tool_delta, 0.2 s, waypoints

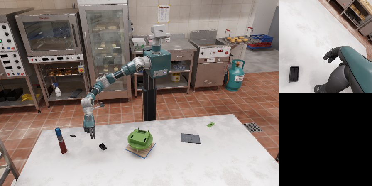R -349 908 1019, 0 100 0, 19 0 -98, 70, tips 15 5 125, 24 90 126, 6 90 125, -10 40 66, -21 39 59. Base. Camera 1069, -1 50 87, 100 2 0

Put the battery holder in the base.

R533495535500500466501t500499500i500500500m500501500r500500501l500500500 B500500500
